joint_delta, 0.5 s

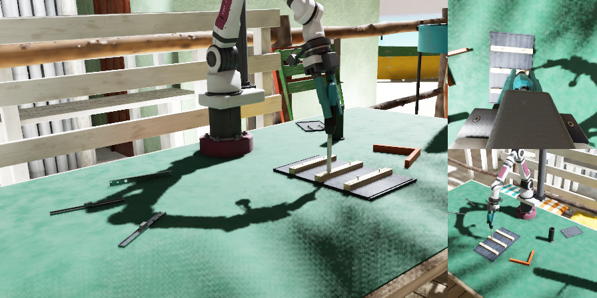R joints -1 17 114 -10 34 -7, 429 4 175, 33 -1 -95, 0 -100 1, 27. Camera 1164 -851 396, -78 56 -26, 60 80 -5

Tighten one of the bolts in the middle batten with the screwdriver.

R441625286347746526473
